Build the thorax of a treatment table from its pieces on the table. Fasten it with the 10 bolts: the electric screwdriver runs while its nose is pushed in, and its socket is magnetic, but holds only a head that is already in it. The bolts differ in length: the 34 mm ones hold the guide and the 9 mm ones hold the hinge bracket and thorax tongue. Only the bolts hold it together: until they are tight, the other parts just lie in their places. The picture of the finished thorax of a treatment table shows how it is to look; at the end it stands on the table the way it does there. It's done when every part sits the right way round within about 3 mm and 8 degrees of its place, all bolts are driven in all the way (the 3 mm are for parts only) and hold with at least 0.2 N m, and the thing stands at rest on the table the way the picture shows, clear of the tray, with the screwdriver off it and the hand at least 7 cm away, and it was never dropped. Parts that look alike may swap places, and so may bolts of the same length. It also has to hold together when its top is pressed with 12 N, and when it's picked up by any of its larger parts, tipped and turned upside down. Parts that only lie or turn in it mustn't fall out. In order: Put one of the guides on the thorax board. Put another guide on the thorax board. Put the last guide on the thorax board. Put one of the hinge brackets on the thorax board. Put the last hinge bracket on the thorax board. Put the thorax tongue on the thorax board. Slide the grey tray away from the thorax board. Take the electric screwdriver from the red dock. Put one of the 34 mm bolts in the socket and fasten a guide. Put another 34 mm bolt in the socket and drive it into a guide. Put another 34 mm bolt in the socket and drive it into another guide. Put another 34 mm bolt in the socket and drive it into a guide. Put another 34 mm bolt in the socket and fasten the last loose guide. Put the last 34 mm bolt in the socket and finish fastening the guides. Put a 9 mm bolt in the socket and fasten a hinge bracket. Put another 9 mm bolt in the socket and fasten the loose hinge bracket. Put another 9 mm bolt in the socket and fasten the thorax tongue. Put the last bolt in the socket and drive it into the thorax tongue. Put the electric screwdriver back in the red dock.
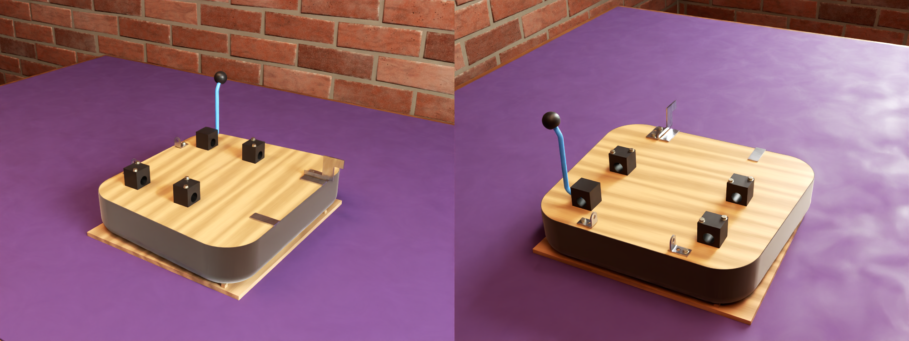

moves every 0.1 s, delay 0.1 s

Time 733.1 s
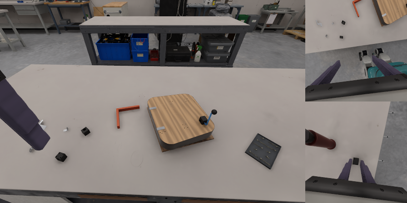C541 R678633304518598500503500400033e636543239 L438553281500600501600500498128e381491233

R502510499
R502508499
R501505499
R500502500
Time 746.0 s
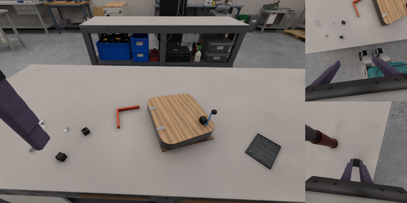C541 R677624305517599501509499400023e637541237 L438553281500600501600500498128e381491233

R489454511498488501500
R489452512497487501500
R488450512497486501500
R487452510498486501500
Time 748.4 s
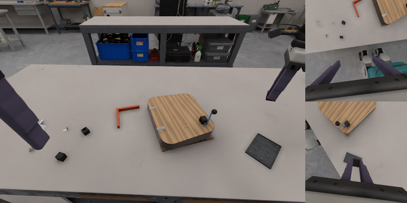C541 R604579346501600496545503589023e614526276 L438553281500600501600500498128e381491233

R464500506498465502500
R464500504498465503500
R464501502498465503500
R464501500498465503500e485498511
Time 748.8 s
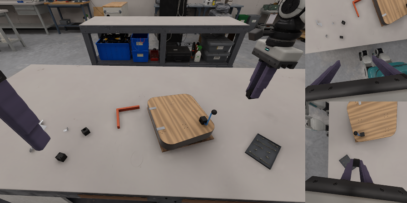C541 R588579348501600494492507599023e607527282 L438553281500600501600500498128e381491233

R464501498498465503500
R464500498498465504500
R464500498498465504500
R465501497497465503500
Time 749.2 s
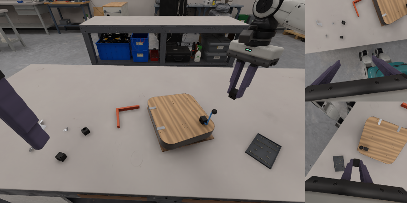C541 R572579348500600490441508581023e601526287 L438553281500600501600500498128e381491233

R465501496497465503500e482498510
R468503496498466504500
R471508495498467504500
R474519495498470504500
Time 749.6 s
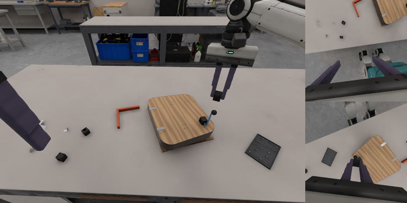C541 R557581346502599487408506539023e593528291 L438554281500600501600500498128e381492233

R476529494498474503500
R479539494498477503500
R482544494498479503500e494519504
R484545495498481503500
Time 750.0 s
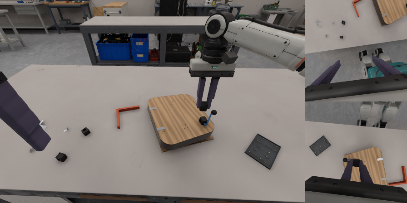C541 R546595343503599484400503499023e590536294 L438553281500600501600500498128e381492233

R484543496499483502500
R487538497500487502500
R491531497500492501500
R495520498500496501500
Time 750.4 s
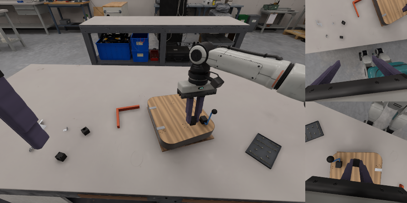C541 R540612341504599483403500476023e586543295 L438552281500600501600500498128e381491233

R499510500
R501503500500500500500
hold
hold
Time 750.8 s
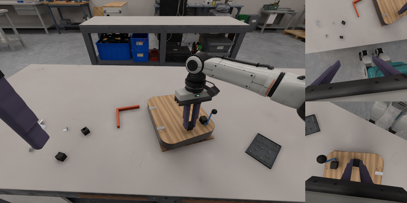C541 R539616341504599483403499474023e586545295 L438552281500600501600500498128e381491233

hold
hold
hold
R500500500
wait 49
R499500501
R498500503
R497501507
R497503511
